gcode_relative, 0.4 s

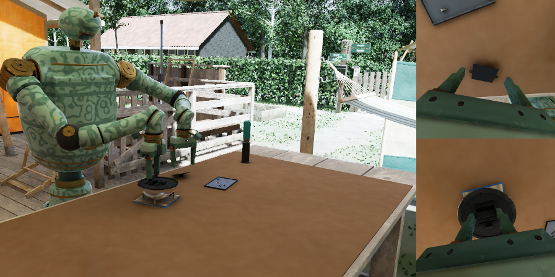R 459 49 100, 0 0 -100, -30 96 0, 47. L 375 317 70, 0 0 -100, -31 -95 0, 88. Base. Camera 1446 -935 522, -59 78 -20, 80 60 3

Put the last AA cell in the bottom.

T1 G91 G1 X-0.3 Y0.0 Z-3.1 A0.0 B0.0 C0.0 S30.0
